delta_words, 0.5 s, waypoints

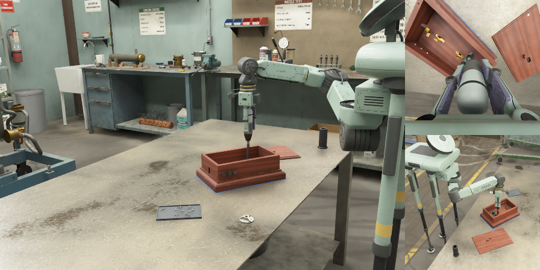R 174 400 1542, 0 100 0, 43 0 90, 35. Base. Camera 1359, -1 27 96, 100 3 0

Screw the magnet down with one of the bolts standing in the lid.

R right 1 down 1 near 3 close 35
